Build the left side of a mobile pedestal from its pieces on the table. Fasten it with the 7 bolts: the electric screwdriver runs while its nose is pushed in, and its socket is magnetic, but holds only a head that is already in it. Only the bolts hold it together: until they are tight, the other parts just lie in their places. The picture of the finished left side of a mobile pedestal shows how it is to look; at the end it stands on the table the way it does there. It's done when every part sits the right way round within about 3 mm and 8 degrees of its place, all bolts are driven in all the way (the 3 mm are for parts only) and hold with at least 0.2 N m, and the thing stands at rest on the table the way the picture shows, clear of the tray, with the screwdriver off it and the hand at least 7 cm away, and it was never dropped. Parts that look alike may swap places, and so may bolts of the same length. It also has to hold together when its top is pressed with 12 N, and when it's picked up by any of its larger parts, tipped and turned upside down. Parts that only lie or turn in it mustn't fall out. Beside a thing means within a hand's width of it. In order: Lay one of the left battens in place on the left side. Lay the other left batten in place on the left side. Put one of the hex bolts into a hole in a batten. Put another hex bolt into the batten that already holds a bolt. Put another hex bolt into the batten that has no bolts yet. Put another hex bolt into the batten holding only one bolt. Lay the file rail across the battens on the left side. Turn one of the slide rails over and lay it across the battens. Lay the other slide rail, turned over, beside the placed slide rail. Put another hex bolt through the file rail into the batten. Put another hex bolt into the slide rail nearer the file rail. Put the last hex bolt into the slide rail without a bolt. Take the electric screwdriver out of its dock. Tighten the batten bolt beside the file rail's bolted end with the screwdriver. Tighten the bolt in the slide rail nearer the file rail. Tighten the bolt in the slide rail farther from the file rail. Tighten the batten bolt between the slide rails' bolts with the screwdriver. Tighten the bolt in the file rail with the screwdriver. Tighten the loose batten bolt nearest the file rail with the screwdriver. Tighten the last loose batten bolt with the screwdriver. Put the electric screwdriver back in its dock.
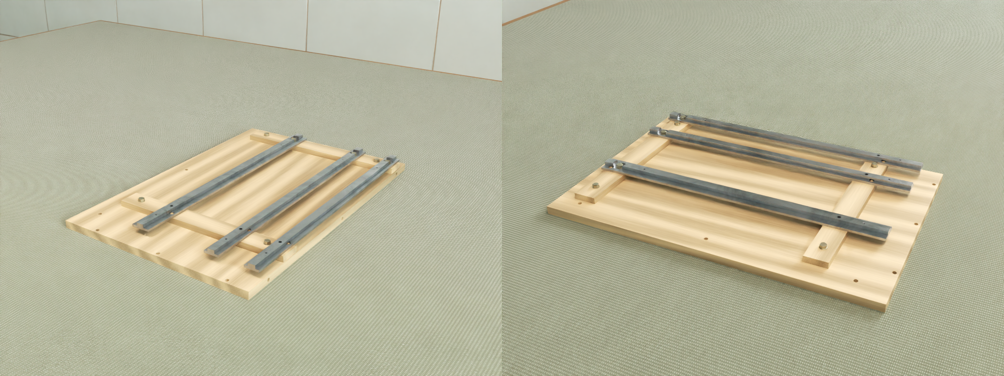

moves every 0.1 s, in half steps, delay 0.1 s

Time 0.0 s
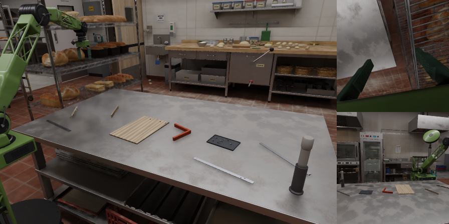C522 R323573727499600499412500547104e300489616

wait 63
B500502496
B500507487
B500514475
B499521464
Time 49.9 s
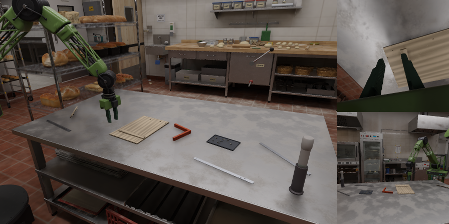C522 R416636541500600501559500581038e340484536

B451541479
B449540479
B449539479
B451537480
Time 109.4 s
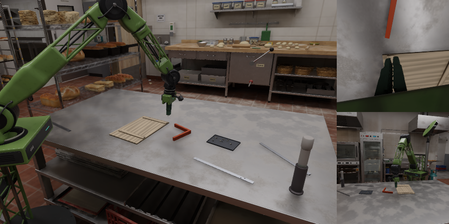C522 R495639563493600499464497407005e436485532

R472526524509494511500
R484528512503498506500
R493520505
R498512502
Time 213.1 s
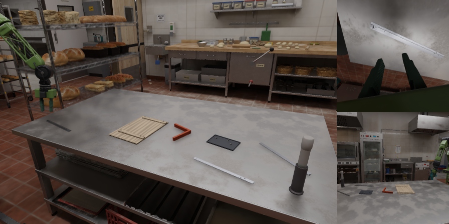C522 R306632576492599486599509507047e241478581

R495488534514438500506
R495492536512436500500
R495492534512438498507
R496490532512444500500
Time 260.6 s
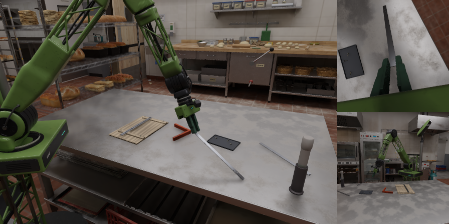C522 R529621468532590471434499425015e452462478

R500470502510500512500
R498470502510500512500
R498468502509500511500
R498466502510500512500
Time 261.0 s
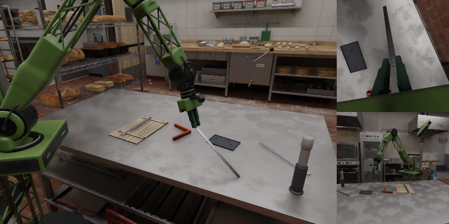C522 R529614469524595478435499424015e448458474

R498462502514500516500
R496458501516500518500
R498456502517500521500
R498454502521500523500
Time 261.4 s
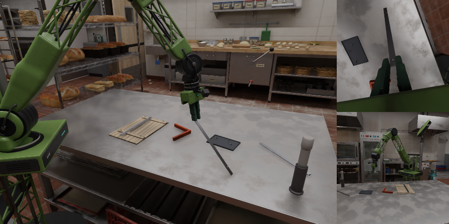C522 R528605469513598488435499424015e445455470

R495454503523500525500
R495456505522500527500
R497460506524500530500
R495464503524500528500
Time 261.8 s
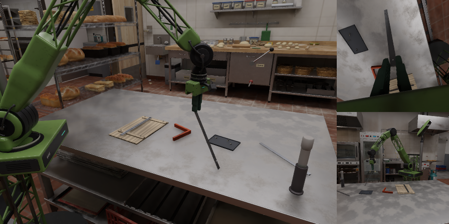C522 R527595470494600505435499424015e445455464

R495468503522500527500
R494474503522500527500
R495484503524500530500
R494486503524500530500
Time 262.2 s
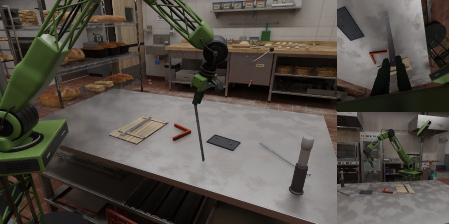C522 R526588472473594522435500424015e450460459

R494492503522500527500
R494498503522500527500
R494504503522500529500
R495508503522500529500
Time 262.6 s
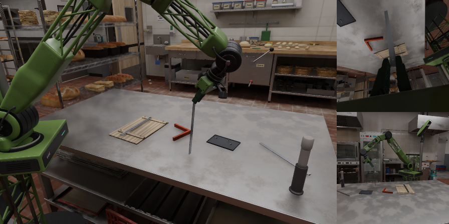C522 R524585473455581538435500424015e459468453

R495512503522500527500
R496518499523500525500
R505522491519500523500
R521524481514500518500
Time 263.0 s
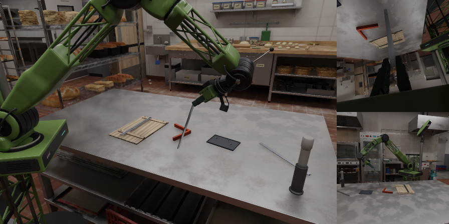C522 R523587474440562551435500424015e470480449

R536528471509500511500
R548532460502500502500
R555536451493502493500
R560542446486502484500
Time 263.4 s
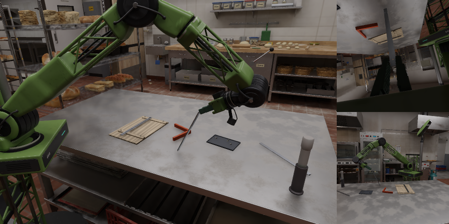C522 R531594467435553554436500423015e480493443

R562550446481500477500
R562554450478500473500
R559558454476500472500
R555566455476500470500
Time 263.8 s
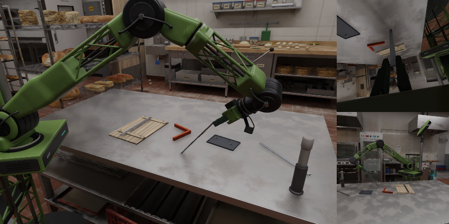C522 R544604455444568547435499424015e484500439

R552572459476500470500
R548574460474500470500
R543578464474500470500
R537578467476500470500
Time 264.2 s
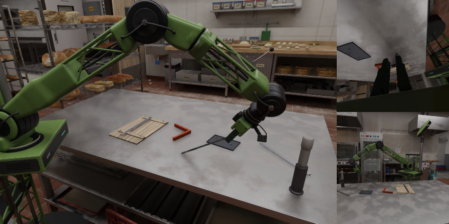C522 R556619446459585534435499424014e486503438

R532580470476500470500
R532582474474500470500
R527576478476500470500
R520568485479500475500
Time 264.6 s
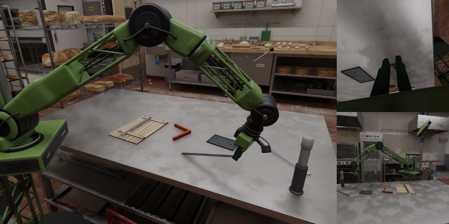C522 R564637439478596518435499424015e488506440

R512558490483500477500
R509550495484500482500
R505540495486500486500
R505530497490500488500
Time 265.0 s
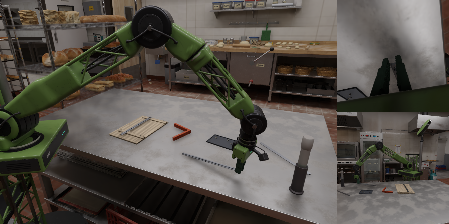C522 R567651436493600505435500424015e489507442

R502520498493500491500
R502514498495500493500
hold
R500502500
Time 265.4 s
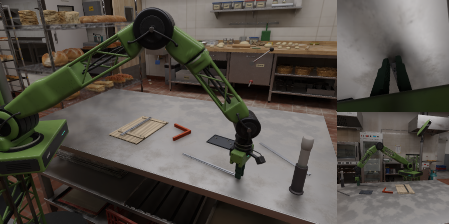C522 R568656435500600499435499424015e490508444

R500500500
hold
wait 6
R500500500500500500514
R500500500500500500504
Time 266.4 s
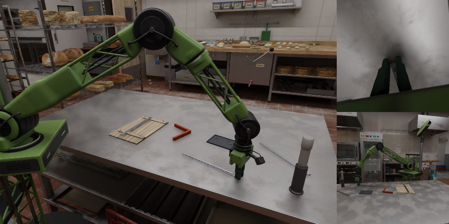C522 R568657435500600499435499424015e490508444

hold
hold
hold
hold
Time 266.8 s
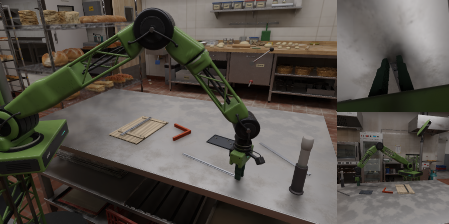C522 R568657435500600499435499424019e490508444

R500498500
R500492500
R498484502
R493474507
R482466516500500500509
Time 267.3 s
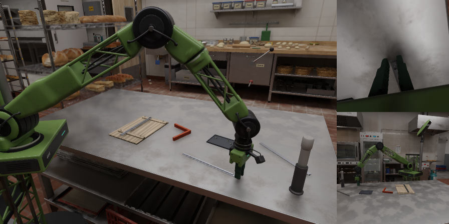C522 R568655435500600499435499424019e489507444

R470462526
R461464533500500500512
R459468537
R463474531
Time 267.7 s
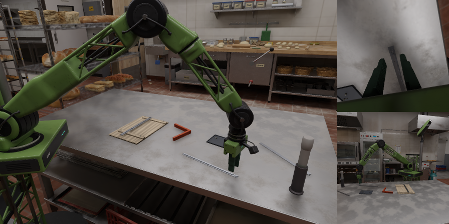C522 R561647441501600499435500424038e484498448

R475484521
R486494510
hold
R500500502
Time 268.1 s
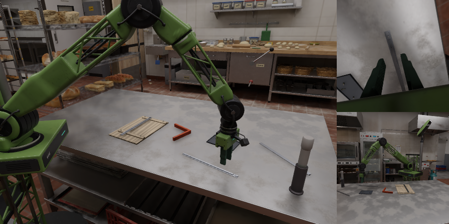C522 R556643446501600499435500424037e480492451

hold
hold
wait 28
R495506503
R491514509500500500491
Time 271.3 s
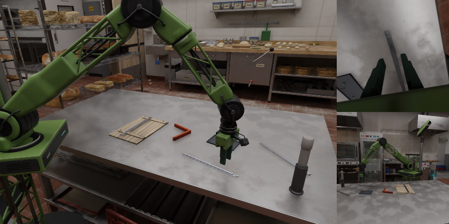C522 R556643446500600499435500424037e480492451

R484524514
R479534517500500500485
R482538516
R486538514
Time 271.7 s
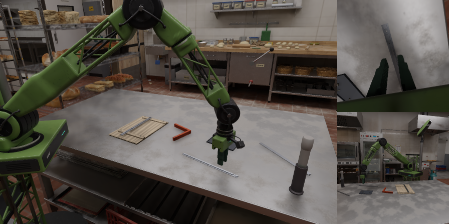C522 R552648449500600499435500424022e481494453

R491530507
R498520502
R500514500
R500510500
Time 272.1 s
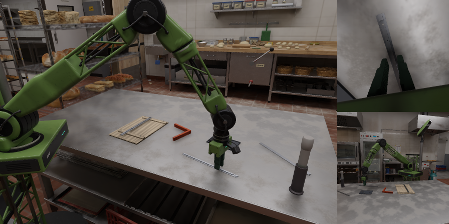C522 R550655450500600499435500424022e484497454

R498508500
R500508500
R500506500
R500504500
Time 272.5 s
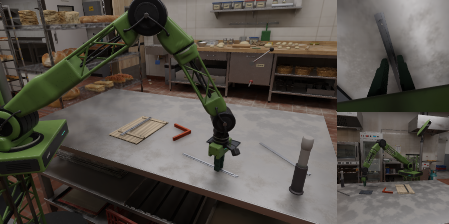C522 R550657451500600499435500424021e485498454

hold
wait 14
R500504500500500500486
hold
hold
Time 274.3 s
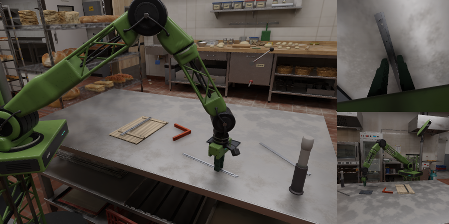C522 R550657451501600499435500424020e485498454

hold
hold
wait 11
R500498500
R500494500
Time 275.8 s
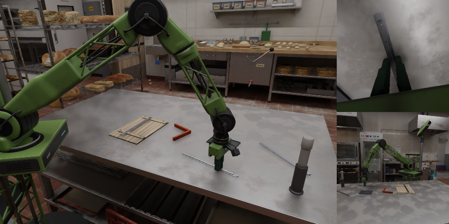C522 R550657451500600499435500424014e485498454

R500482500
R500470500
R500460500
R500454500
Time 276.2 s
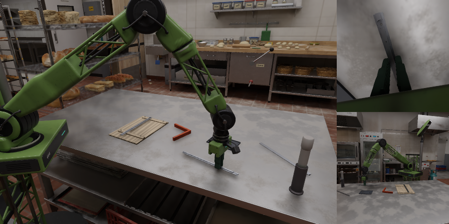C522 R550654451501600499435500424014e483496454

R500454500
R500462500
R500474500
R500482498
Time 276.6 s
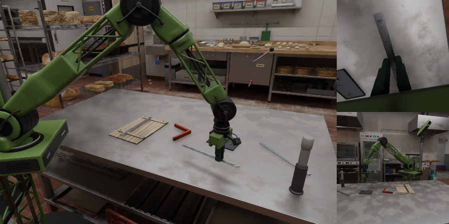C522 R550644451501600499435500424014e479490454

R502492498
hold
R500500502
hold
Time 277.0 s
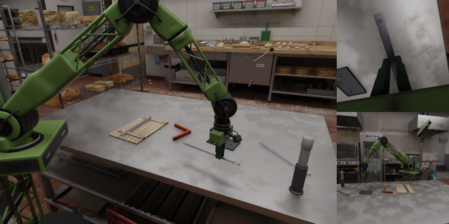C522 R551642450501600499435500424014e478489454

hold
hold
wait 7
B496503502
B486510507
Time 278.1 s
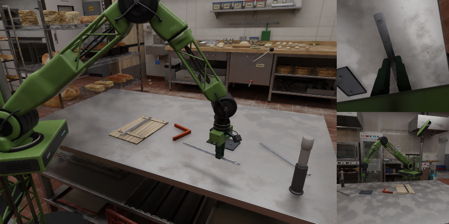C522 R550642451501600499435500424014e478489454

B473518513
B463525518
B457531522
B454534524
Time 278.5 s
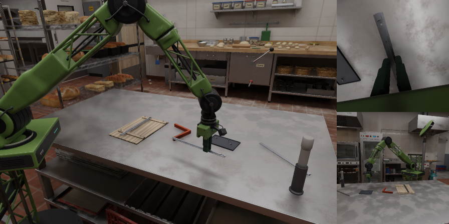C522 R537642468501600499438500422014e467489465

B455534523
B461532520
B469526517
B479518512
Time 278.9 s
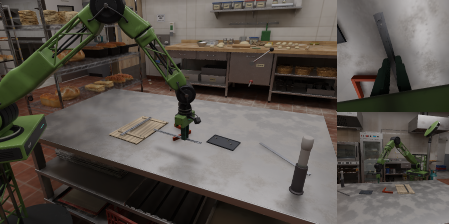C522 R515642494501600499443500418014e444488487

B490509506
hold
hold
hold
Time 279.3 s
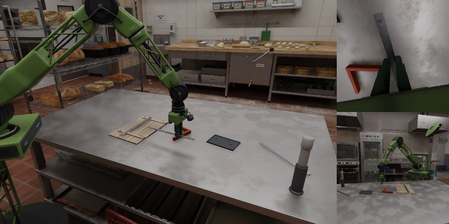C522 R509642500501600499445500417014e437489494

hold
hold
hold
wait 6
R498498502500506500500
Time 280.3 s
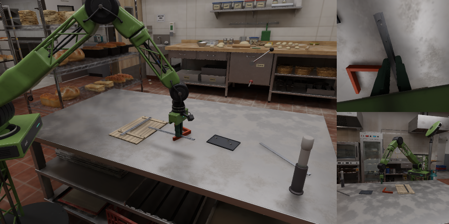C522 R510642500501600499445500417014e437489494

R495498505500514500500
R492498513500526500500
R487500520500540500500
R482498526500552500500
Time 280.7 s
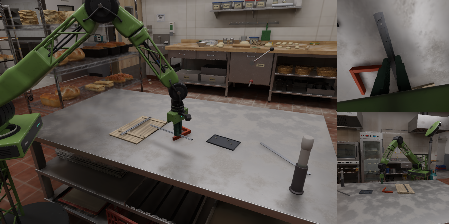C522 R508642502501600499432500426014e436488495

R482498530500560502500
R481498532500564502500
R479498531500564500500
R479498531502564500500
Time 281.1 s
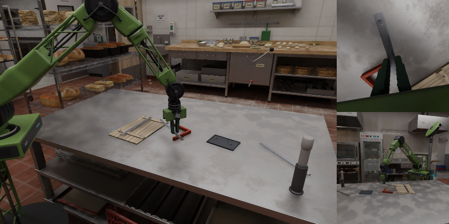C522 R504642509500600498406499465014e435486500

R481498532502564500500
R480500529500564500500
R477498531500564500500
R479498531500564502500
